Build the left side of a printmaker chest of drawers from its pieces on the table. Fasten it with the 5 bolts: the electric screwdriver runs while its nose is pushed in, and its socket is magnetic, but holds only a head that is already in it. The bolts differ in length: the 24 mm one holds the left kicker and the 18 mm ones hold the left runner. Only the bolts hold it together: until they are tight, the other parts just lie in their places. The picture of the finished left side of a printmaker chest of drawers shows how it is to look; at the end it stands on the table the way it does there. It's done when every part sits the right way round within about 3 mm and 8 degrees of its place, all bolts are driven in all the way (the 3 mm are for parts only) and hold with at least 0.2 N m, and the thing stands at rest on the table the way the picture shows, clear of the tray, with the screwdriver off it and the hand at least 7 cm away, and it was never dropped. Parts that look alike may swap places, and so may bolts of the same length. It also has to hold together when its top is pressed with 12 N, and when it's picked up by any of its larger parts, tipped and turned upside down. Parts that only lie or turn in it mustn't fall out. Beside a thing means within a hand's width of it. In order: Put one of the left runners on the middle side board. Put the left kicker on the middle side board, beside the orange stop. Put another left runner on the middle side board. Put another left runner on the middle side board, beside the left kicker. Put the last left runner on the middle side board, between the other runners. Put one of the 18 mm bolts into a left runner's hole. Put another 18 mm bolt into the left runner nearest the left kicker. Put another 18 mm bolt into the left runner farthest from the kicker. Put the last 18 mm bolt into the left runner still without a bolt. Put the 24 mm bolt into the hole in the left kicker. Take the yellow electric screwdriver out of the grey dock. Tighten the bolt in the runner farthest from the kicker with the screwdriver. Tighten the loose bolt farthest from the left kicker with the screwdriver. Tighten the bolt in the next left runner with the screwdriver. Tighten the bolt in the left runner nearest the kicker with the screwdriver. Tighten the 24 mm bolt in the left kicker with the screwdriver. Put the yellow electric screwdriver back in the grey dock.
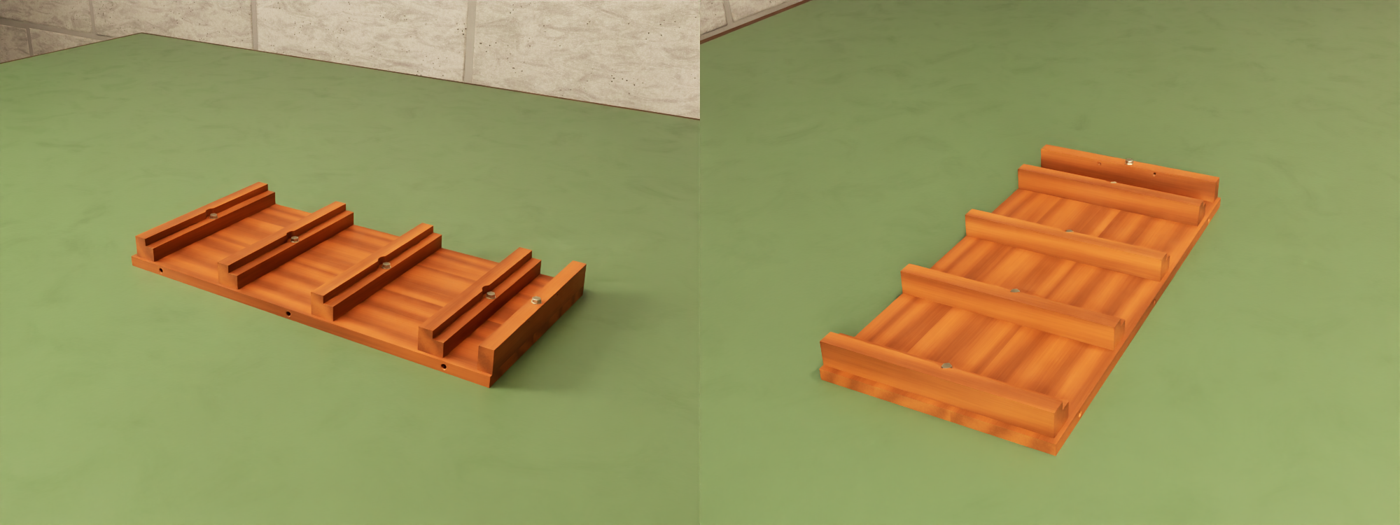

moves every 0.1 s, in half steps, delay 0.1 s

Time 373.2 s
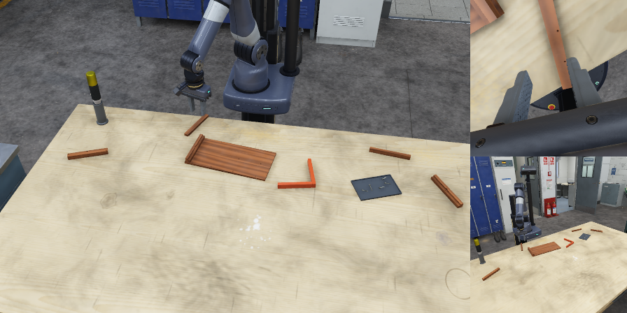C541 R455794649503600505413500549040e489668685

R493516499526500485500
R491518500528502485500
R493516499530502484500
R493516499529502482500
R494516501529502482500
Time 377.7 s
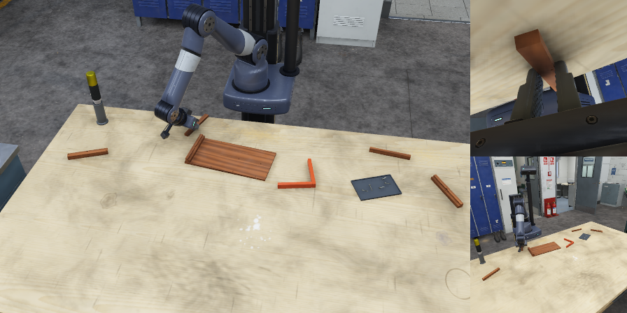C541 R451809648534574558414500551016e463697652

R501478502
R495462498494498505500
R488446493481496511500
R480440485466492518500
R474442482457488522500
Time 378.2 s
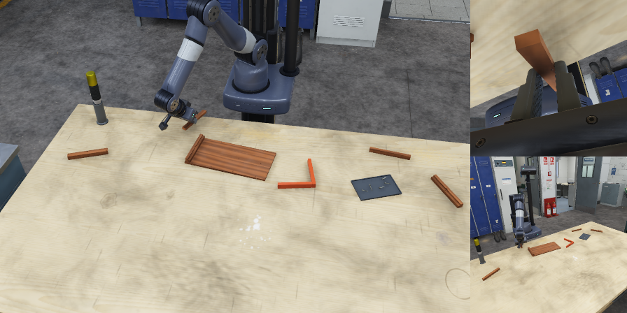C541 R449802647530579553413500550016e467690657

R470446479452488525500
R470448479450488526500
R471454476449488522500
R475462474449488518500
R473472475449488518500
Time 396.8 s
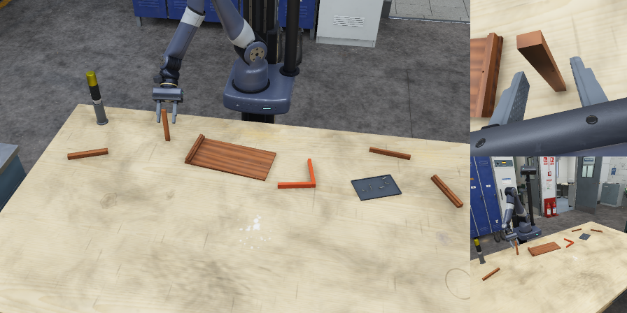C541 R426790628495566425400500507047e465677688

R500498500496464500500
R502498499496464500500
R502500499495464498500
R502500499495464498500
R500500500495464498500
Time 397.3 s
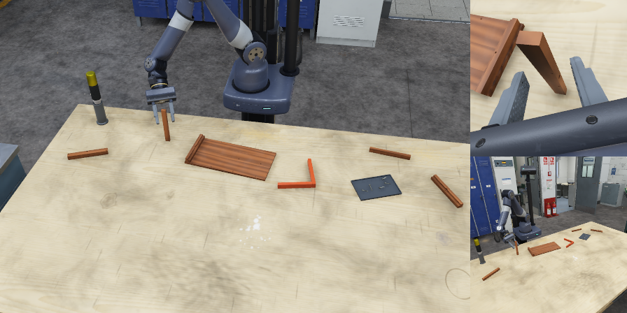C541 R426790628521562425404500474047e456682688

R500500500495464498500
R502500499496464497500
R502498499496464497500
R503498501496466497500
R503500501496466497500
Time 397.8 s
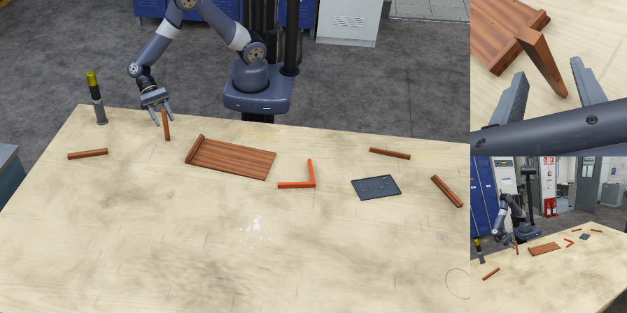C541 R426790628547559434418500442047e448689685

R502500499496464497500
R500500500496464497500
R500498500496464495500
R502498499497464495500
R502500499497464495500
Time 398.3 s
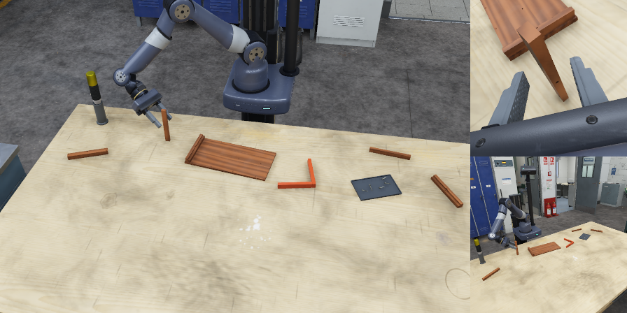C541 R426790628568555451442500419047e442698679

R502500499498466496500
R502500499498468496500
R503498501498470496500
R503498501498474496500
R502498499498480496500
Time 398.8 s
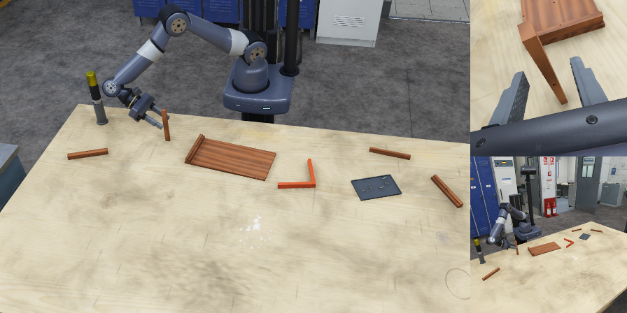C541 R426790628582552475470501405047e438707672

R502498499499488498500
R502498499500492500500
hold
hold
hold
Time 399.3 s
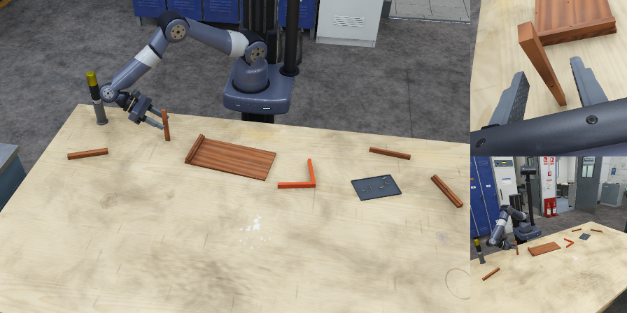C541 R426790628585551484481500402047e437711669

hold
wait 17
R501498502500500500460
R501498502500500500460
R501500502500500500460
R503500501500500500464
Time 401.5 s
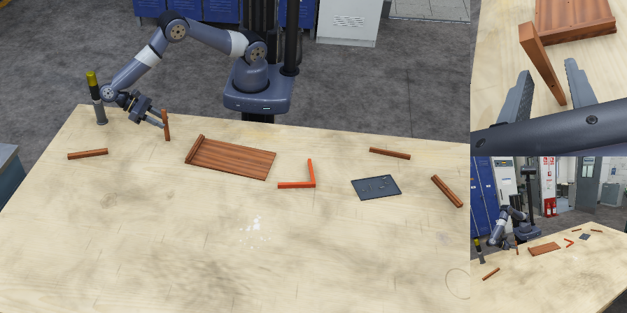C541 R426790628585550484481500402031e437711669

hold
hold
hold
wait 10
R501496502
R500488500
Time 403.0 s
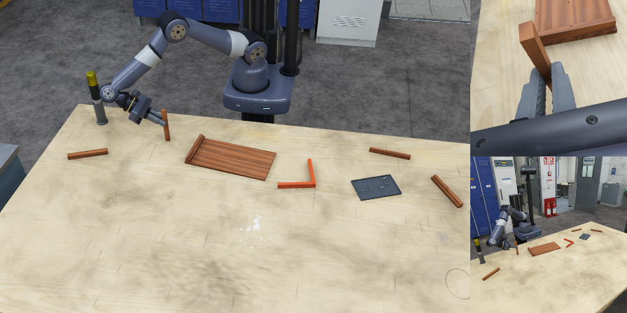C541 R426790628585550484481501402009e437711669

R504478498
R519468493501494506500
R538462487501486517500
R559468479502474528500
R576478473503466534500
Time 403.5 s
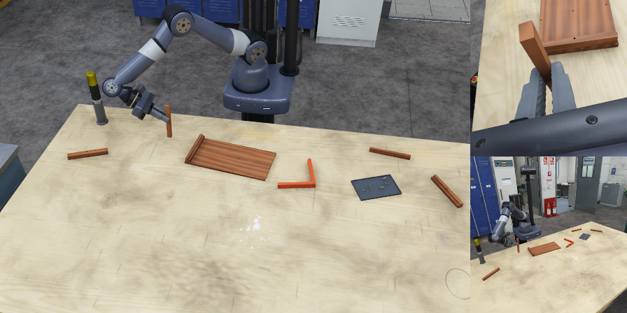C541 R431783625581558490488500401009e442704668

R584488471500466538500
R584490471496466539500
R584490471495464540500
R585492469492464539500
R585492469489466538500
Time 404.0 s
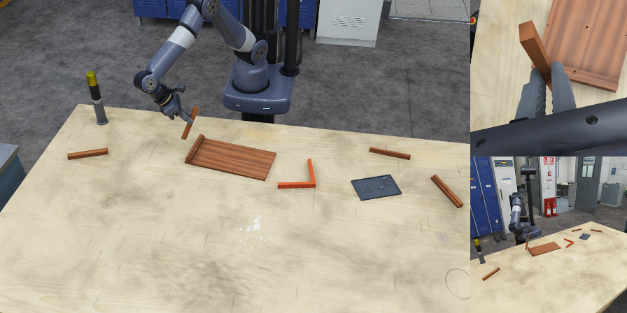C541 R454780617554583512522500403009e466686663

R583492470488466536500
R583498470486464535500
R583506470483464535500
R586510471478464533500
R585516473476466529500
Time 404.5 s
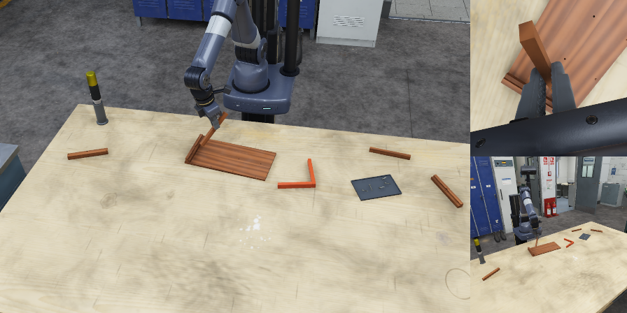C541 R477780608518598513553501415009e490675665

R585522473474466530500
R583528470473464528500
R585530469470464525500
R583532470469464523500
R583530470468466522500
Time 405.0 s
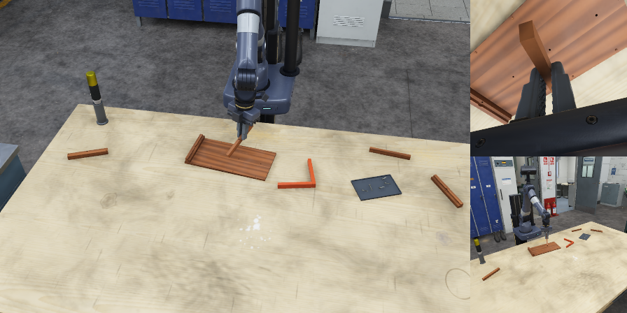C541 R500787600491599489578500438009e506672669

R581528470467466520500
R570526476470470516500
R557524480475474512500
R543520484479480508500
R534520488485486505500
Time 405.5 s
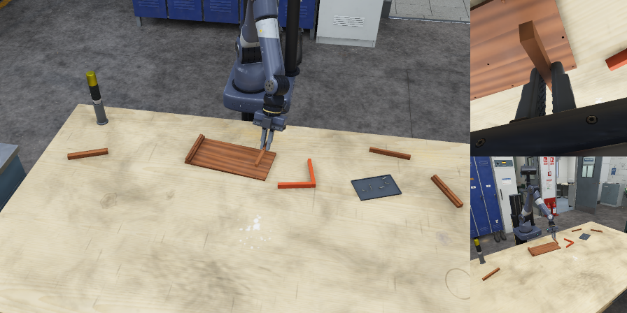C541 R520795593483590459593501463009e517674666

R523526493490490502500
R514530498
R504524500497498499500
R498516501
hold
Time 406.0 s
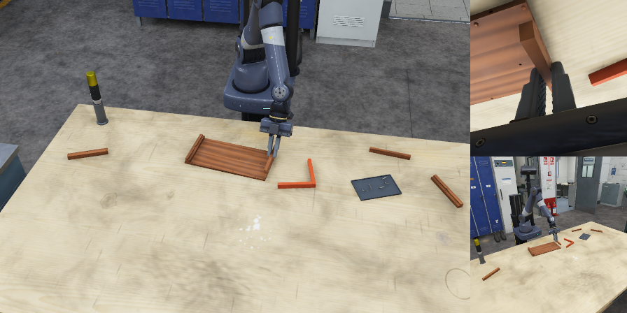C541 R525801591484587453595500468009e521677660

R498502501
hold
hold
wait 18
R496504502
R494512501
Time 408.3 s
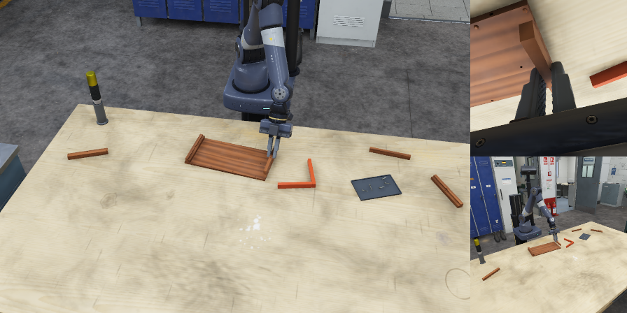C541 R524802591485587452595500468009e522678659

R496516500
R498518501
R498514501
R498510501
R498506501
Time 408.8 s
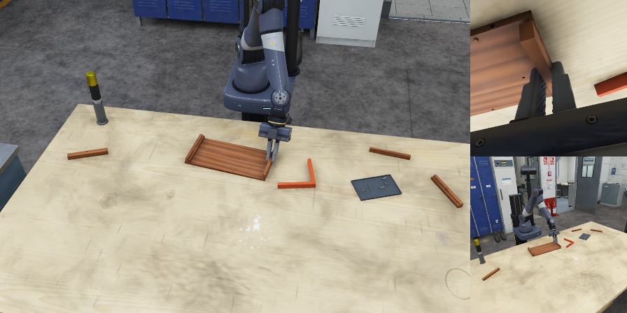C541 R524807591485587452595500468009e522680656

R499506503
hold
hold
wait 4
R498502501500500500515
R498502501500500500509
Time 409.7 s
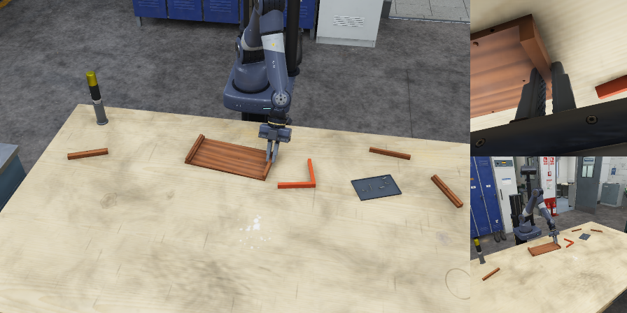C541 R524808591484586452595500468009e523681655

hold
hold
hold
hold
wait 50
R499492503
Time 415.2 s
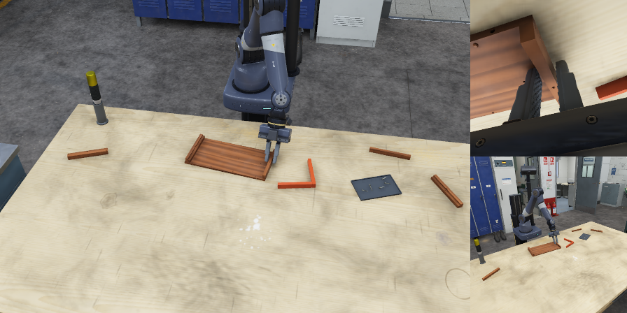C541 R524808591484586452595500468018e523681654

R499484503
R498474501
R496466500500502500500
R483460497504508500500
R468460493506516499500
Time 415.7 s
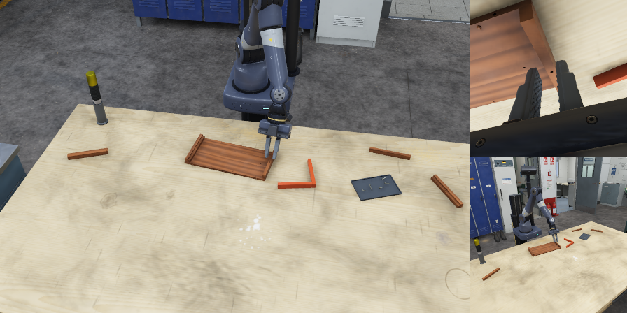C541 R523802591484587453594500467018e521678658

R453472494511526495500
R440482495515532491537
R430488493519538489500
R421490491520544486500
R418494490519548484500
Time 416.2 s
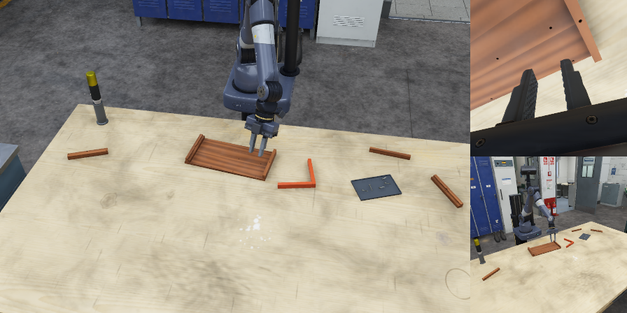C541 R508796589479593470581500442032e514676661

R418494490518546483500
R418492490516546482500
R416492491514546482500
R422490490511544481500
R430490491509540482500
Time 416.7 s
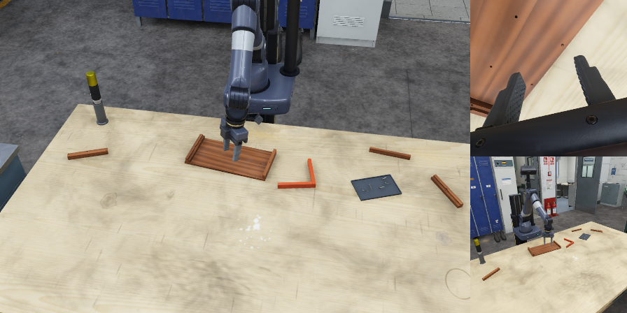C541 R485794586488599493549500413055e502680654

R444494493507532486500
R455496495506524488500
R470498497503516492500
R482496500500510496500
R490498502499506498500
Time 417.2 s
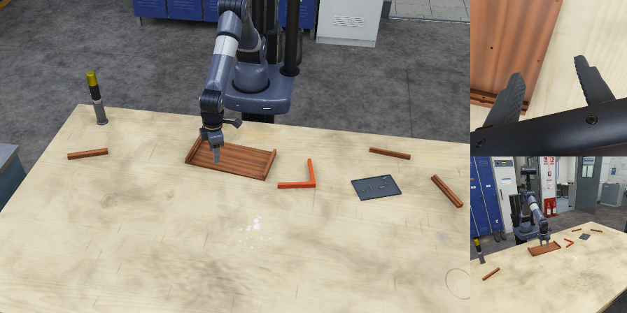C541 R473793584499600500526500403055e492685650

R496498502
hold
hold
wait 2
B500499500
B500494500
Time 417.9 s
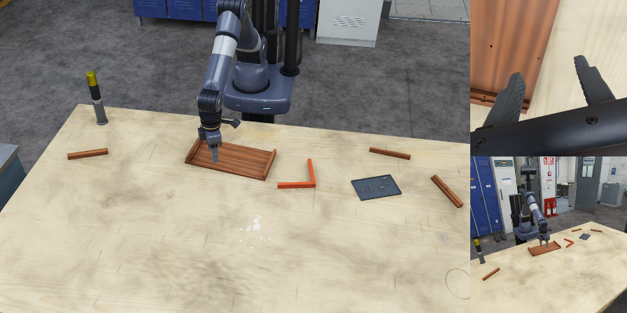C541 R472793584500600500524500403055e492685650

B500486500
B499477500
B499469500
B499461500
B499454500
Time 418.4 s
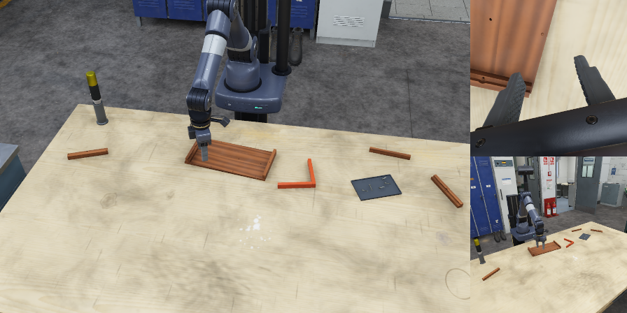C541 R461793587499600500525500403055e483685652

B499448500
B499443500
B499439500
B499435501
B499431501
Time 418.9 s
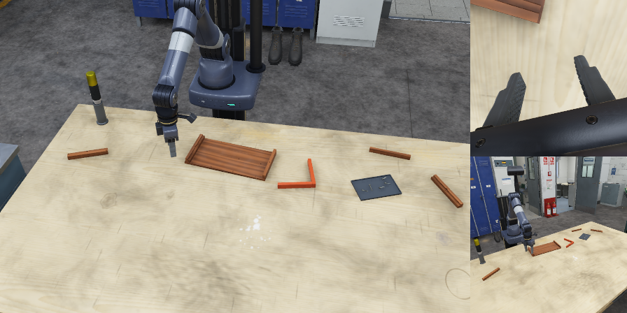C541 R432793593499600500525500403055e454685658

B499430500
B498429500
B498430500
B499431500
B499435500
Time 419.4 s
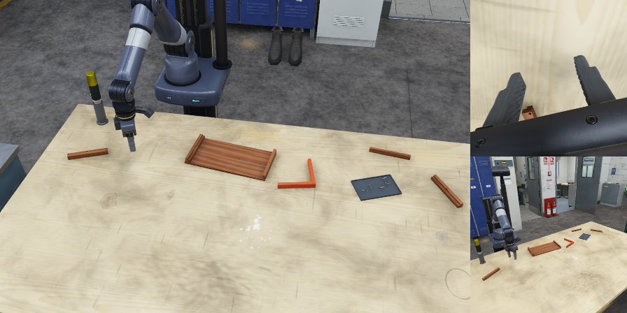C541 R394793601500600499525500403055e417685666

B499437500
B499443500
B499448500
B499454500
B499461500
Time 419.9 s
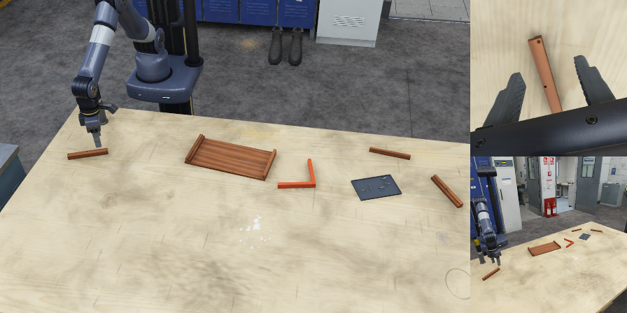C541 R363793607500600500525500403055e385685673

B499468500
B499476500
B500485500
B500493500
hold
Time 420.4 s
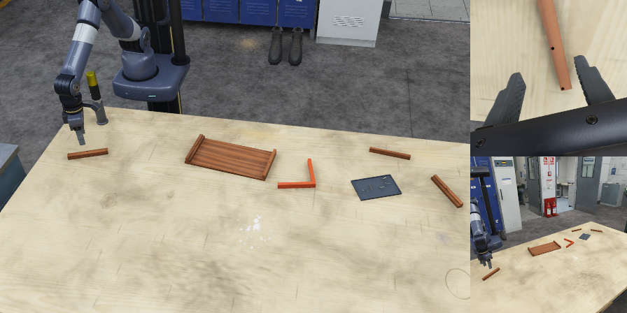C541 R350793610500600499525500403055e369685676

hold
hold
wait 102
R501500502499500498484
R498500501500500496500
R498504501503500492500
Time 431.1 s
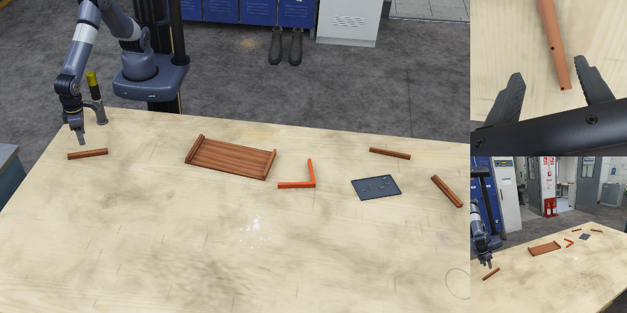C541 R350793610500600499525499403052e369685676

R497508499506502484500
R498510496506502475500
R498514496506502471500
R498516496507502468500
R498516496508502465500
